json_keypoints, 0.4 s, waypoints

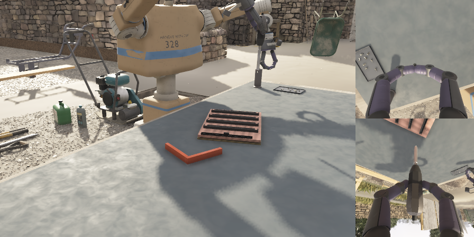R 529 -41 1116, 38 40 -83, -72 69 0, 22, tips 0 -19 145, 0 20 145. L 400 330 902, 20 -5 -98, -26 -97 0, 0, tips 0 7 129, 0 -6 130. Base. Camera 1114 -1160 1196, -63 71 -33, 75 66 0
{"right": {"points": [483.5, -89.5, 1215.9, 544.5, -56.0, 1115.9, 514.1, -27.0, 1115.9], "thumb": [0.0, -18.5, 145.4], "index": [0.0, 20.2, 145.5]}, "left": {"points": [375.9, 336.7, 1019.4, 397.7, 320.7, 902.1, 402.8, 340.0, 902.1], "thumb": [0.0, 7.1, 129.4], "index": [0.0, -5.8, 130.3]}, "base": [0.0, 0.0, 0.000]}

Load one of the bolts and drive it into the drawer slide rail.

{"right": {"points": [483.1, -89.7, 1216.9, 539.1, -51.6, 1116.9, 518.9, -32.6, 1116.6], "thumb": [0.0, 12.7, 129.3], "index": [0.0, -24.9, 116.4]}, "left": {"points": [376.3, 336.7, 1019.2, 397.9, 320.7, 901.8, 403.2, 340.6, 901.9], "thumb": [0.0, 4.2, 127.9], "index": [0.0, 0.5, 126.2]}, "base": [26.9, -50.0, 0.054]}
